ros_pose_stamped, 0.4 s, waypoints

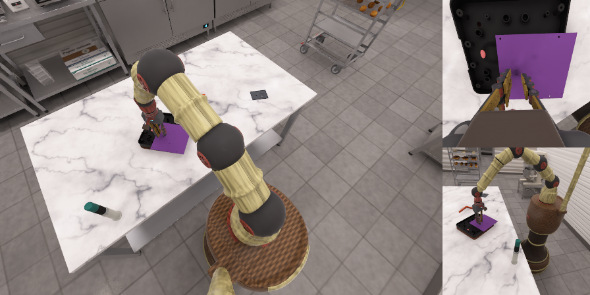R 699 49 94, 0 0 -100, -74 -68 0, 24. Base. Camera 33 152 989, 37 -30 -88, -62 -78 1
pose: {position: {x: 0.6994, y: 0.0489, z: 0.0936}, orientation: {x: -0.915, y: 0.403, z: 0.001, w: 0.001}}
gripper: {position: 0.0242}
base: {forward: 0.0000, left: 0.0000, turn_left: 0.000}

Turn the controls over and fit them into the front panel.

pose: {position: {x: 0.7015, y: 0.0436, z: 0.0758}, orientation: {x: -0.912, y: 0.409, z: -0.004, w: 0.000}}
base: {forward: -0.0001, left: -0.0001, turn_left: 0.000}
